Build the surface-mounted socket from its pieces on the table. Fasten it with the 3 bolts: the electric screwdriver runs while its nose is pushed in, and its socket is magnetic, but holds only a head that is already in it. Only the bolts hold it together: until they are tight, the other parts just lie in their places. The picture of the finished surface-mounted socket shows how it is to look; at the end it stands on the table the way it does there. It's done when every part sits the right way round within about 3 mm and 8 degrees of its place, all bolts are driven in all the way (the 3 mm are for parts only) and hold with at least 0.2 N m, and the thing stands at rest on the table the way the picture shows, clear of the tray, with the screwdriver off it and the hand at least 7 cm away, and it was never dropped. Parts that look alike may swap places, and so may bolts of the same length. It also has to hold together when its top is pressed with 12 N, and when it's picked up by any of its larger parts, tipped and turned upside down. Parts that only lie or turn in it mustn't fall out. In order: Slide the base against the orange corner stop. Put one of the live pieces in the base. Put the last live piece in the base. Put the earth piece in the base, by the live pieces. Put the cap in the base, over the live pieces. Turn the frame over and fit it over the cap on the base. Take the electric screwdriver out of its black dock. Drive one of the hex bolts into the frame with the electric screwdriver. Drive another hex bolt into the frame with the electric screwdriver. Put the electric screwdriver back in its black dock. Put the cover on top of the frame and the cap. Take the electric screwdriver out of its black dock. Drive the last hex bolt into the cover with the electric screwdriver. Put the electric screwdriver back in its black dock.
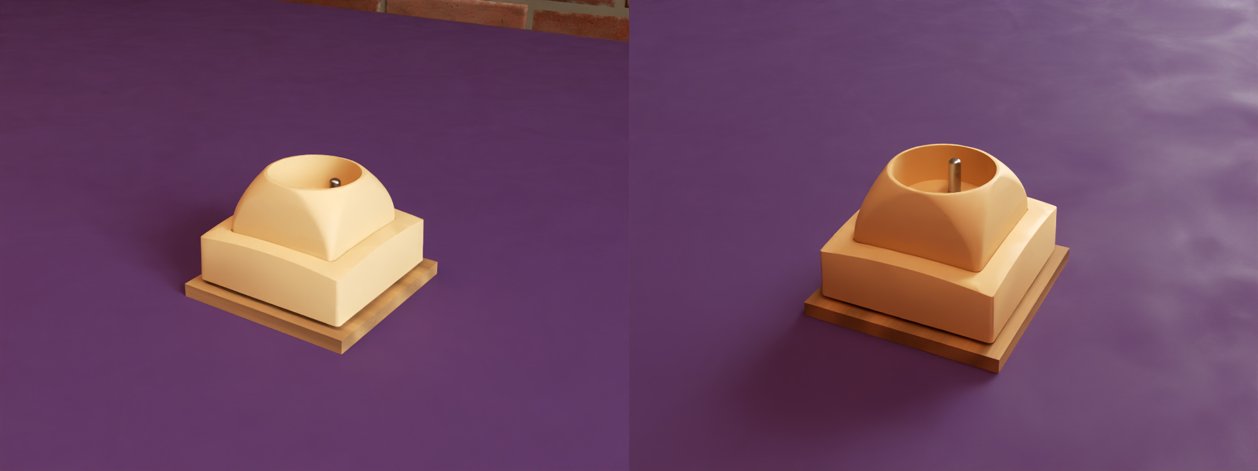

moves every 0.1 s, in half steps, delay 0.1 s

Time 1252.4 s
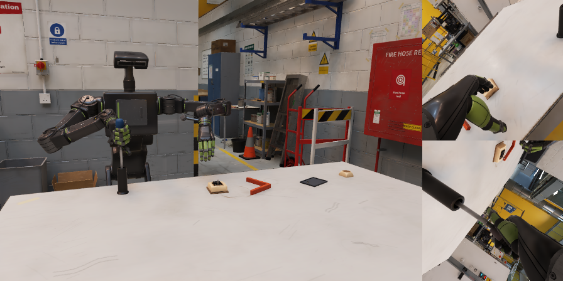C511 R406566545489524404599515492000t568595579i521533577m505527566r489524561l472539574e318574596 L490588600500600500491500600085t515503625i521403625m504403625r488402622l472403606e517540695

R499546503499500503500
R500544504
R501542504500500504500
R503532503500500504500
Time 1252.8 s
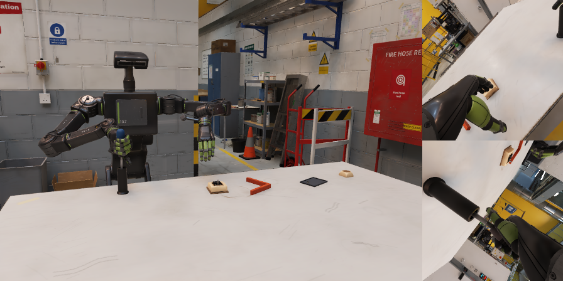C511 R406576545488523403598517492000t568595579i521533577m505527566r489524561l472539574e317579599 L490588600500600500491500600085t515503625i521403625m504403625r488402622l472403606e517540695

R503518503497500503500
R501508504499500503500
hold
R496498501
